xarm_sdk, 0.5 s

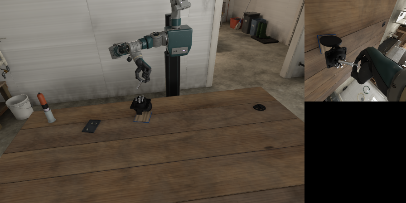R 585 -328 239, 79 -28 -55, -5 86 -51, 0, tips 18 36 106, 19 56 107, 7 45 63, -10 43 56, -22 42 51. Base. Camera 1582 -343 761, -83 6 -56, 11 99 -6
arm.set_servo_cartesian([585.3, -327.8, 238.8, -136.9, 41.4, -145.0])
arm.set_gripper_position(0)
arm.move_thumb(17.9, 35.7, 105.9)
arm.move_index(18.7, 56.0, 106.9)
arm.move_middle(6.6, 45.4, 62.7)
arm.move_ring(-10.5, 42.6, 56.1)
arm.move_little(-22.1, 41.5, 50.9)
base.move(0.0, 0.0, 0.0)

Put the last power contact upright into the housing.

arm.set_servo_cartesian([612.3, -332.0, 229.0, -135.9, 42.5, -143.2])
arm.move_thumb(19.0, 41.5, 103.0)
arm.move_index(19.6, 50.5, 104.1)
arm.move_middle(6.7, 45.2, 63.0)
arm.move_ring(-10.2, 42.6, 56.6)
arm.move_little(-21.4, 41.6, 51.6)
base.move(0.1, 0.1, 0.0)
